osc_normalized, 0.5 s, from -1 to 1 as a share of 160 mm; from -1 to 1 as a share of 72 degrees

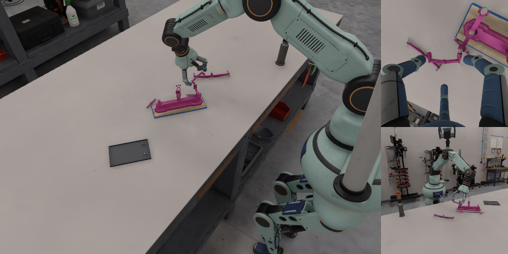R 587 -21 109, -2 -42 -91, 69 65 -32, 84, tips 0 -50 147, 43 25 147, -43 24 147. Base. Camera -13 787 836, 42 -55 -73, -80 -60 -1

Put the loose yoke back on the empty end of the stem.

[-0.002, -0.019, -0.042, 0.000, 0.000, 0.000, -0.19, 0.000, 0.000, 0.000, 0.000, 0.000, 0.000, 0.000, 0.000, 0.000, 0.000, 0.000, 0.000]
